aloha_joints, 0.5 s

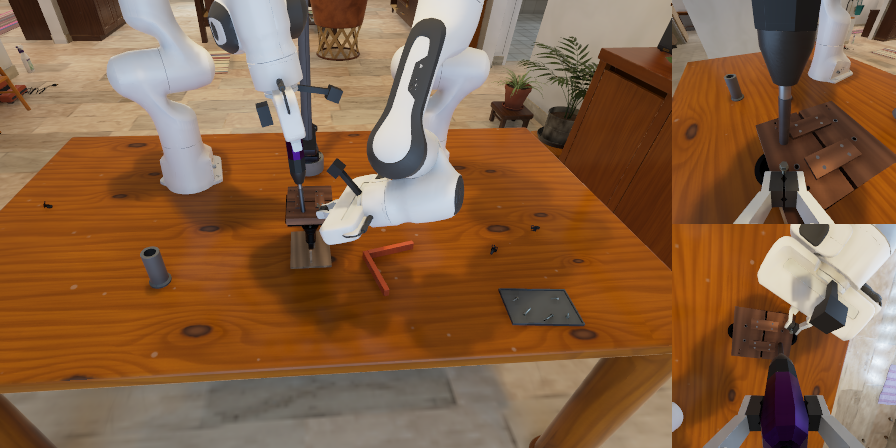R joints 24 -14 18 140 14 43 -67, 418 -23 315, 8 20 -98, 98 14 11, 33. L joints 11 20 11 131 74 69 32, 449 32 162, -38 -84 -38, -91 41 -1, 2. Camera 1118 3 669, -78 6 -63, 7 100 1
[0.190, 0.346, 0.188, 2.286, 1.285, 1.207, 0.550, 0.02, 0.414, -0.250, 0.312, 2.437, 0.250, 0.756, -1.164, 0.41]

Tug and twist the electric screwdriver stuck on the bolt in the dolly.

[0.193, 0.356, 0.188, 2.288, 1.284, 1.195, 0.546, 0.00, 0.406, -0.224, 0.313, 2.389, 0.229, 0.810, -1.150, 0.30]
